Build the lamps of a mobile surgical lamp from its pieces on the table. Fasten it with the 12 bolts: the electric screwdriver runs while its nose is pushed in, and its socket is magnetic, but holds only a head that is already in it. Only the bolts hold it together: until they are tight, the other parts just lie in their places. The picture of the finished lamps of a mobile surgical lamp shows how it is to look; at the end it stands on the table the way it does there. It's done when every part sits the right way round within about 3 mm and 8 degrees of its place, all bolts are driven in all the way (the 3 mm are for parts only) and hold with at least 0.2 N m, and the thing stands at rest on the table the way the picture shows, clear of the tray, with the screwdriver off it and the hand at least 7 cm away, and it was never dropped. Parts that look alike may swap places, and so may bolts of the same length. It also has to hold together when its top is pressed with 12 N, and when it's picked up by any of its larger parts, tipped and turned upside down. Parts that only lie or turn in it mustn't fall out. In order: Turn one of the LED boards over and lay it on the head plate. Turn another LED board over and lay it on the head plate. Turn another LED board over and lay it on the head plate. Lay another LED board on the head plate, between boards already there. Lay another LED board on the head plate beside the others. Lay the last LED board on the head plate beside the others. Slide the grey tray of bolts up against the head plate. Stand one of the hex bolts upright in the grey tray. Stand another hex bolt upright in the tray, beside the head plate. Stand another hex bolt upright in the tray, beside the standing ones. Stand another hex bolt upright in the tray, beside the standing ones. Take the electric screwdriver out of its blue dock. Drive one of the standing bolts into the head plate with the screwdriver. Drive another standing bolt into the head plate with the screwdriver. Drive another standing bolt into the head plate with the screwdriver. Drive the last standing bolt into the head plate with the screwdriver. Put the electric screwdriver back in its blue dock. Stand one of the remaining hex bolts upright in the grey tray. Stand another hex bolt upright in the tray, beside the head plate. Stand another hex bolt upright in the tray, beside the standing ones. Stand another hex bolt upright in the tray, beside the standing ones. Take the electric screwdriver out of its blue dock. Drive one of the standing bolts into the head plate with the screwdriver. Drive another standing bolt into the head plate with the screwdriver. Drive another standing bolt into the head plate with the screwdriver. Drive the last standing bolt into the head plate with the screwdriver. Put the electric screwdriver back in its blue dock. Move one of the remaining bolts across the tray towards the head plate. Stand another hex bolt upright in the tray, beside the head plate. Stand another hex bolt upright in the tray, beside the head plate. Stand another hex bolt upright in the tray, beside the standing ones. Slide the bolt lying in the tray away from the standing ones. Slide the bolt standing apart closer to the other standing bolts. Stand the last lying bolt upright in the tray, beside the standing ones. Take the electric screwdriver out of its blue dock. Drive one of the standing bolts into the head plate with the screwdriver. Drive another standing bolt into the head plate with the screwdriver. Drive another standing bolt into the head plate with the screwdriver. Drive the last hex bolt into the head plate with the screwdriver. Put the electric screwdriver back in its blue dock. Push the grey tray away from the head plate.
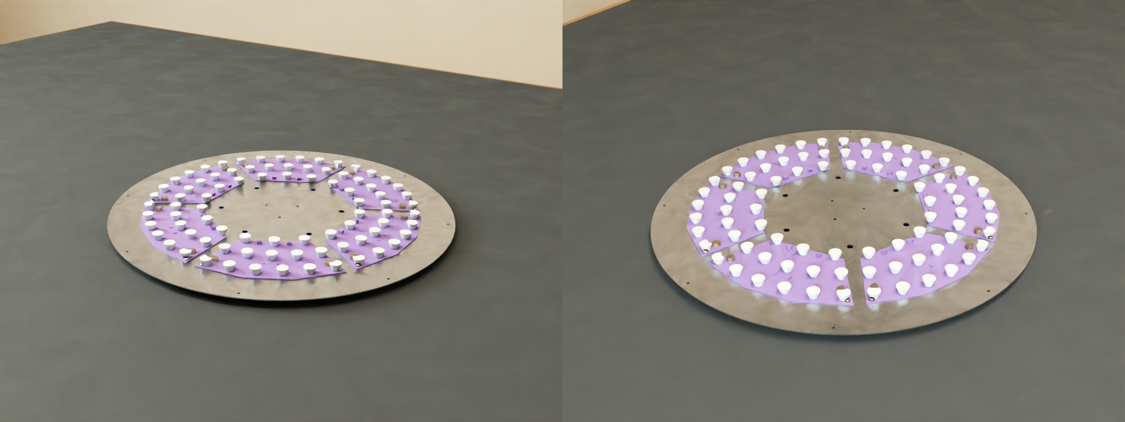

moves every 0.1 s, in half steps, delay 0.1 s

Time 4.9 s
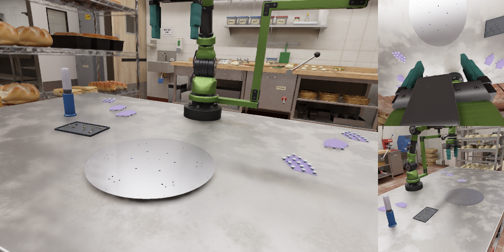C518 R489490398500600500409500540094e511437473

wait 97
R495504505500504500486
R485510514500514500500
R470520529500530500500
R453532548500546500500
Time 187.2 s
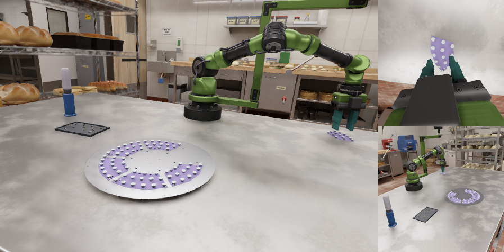C518 R644558447501600500400501507055e568483444

hold
hold
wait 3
R499502498
R499512498500498500500e502516493
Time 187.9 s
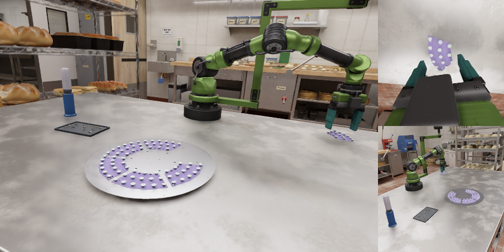C518 R643559447500600500400500507080e567484443

R499524496501494502500
R501528496500494500500e504526491
R501524498500494500500
R500516500
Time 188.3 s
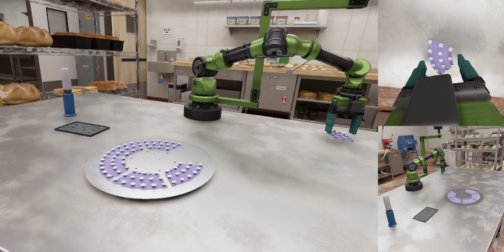C518 R643563446500600500400500504080e568488441

hold
hold
R500500500500500500474
hold
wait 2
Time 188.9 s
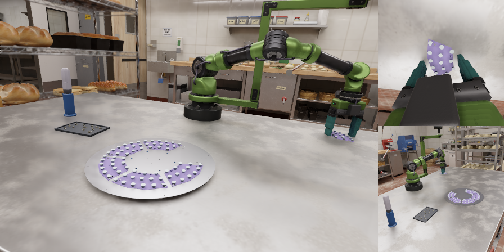C518 R643565446500600500400500502080e568489441

hold
hold
hold
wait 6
R498490499
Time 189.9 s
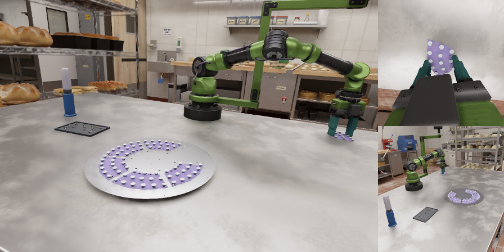C518 R643565446500600500400500503056e568489441

R495472497
R479460491500498500500
R449460481498496501500
R423470467500494500500e426462462
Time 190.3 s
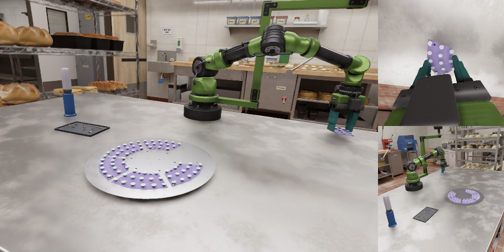C518 R640558445500600500400500501056e566485441

R411484462500492500500
R404494459500490500500
R402498460501490502500
R402500460501492502500e411482476
